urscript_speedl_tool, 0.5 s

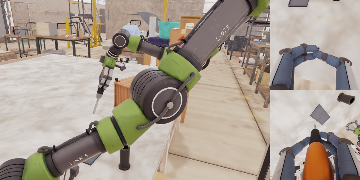R -144 308 857, -26 87 -41, 43 -28 -86, 18, tips 0 -18 144, 12 19 146, -12 16 146. L -158 514 414, 3 79 61, 94 19 -29, 0, tips 0 4 128, 12 -3 130, -12 -4 130. Base. Camera 565, 1 35 94, 100 -4 0

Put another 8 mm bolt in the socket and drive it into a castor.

speedl(in_tool([0.000, 0.000, 0.000, 0.00, 0.00, 0.00]), a=5) # right
rq_move(248) # right
set_thumb([0.000, 0.000, 0.000]) # right
set_index([0.000, 0.000, 0.000]) # right
set_middle([0.000, 0.000, 0.000]) # right
speedl(in_tool([0.180, -0.061, 0.132, 0.47, 0.26, -0.68]), a=5) # left
rq_move(255) # left
set_thumb([0.000, 0.000, 0.000]) # left
set_index([0.000, 0.000, 0.000]) # left
set_middle([0.000, 0.000, 0.000]) # left
set_base([0.000, 0.000, 0.000])
